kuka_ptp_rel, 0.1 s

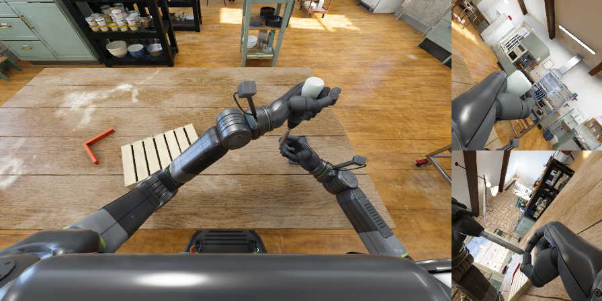R joints -12 39 -1 114 140 -39 -2, 372 -171 923, -3 98 22, 100 4 -1, 0, tips 17 41 106, 19 54 107, 6 45 63, -11 43 56, -22 42 51. L joints 42 0 -51 113 41 -33 85, 345 -233 1112, -37 -93 9, -92 35 -15, 0, tips 35 -63 103, 20 -37 69, 6 -35 69, -9 -31 64, -22 -30 63. Torso joints 250. Base. Head 0 53. Camera 102 -2 1325, 53 0 -85, 0 -100 0

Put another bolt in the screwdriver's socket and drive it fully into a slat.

L: PTP_REL {A1 0.11, A2 -0.16, A3 0.12, A4 0.04, A5 -0.08, A6 -0.26, A7 0.13}
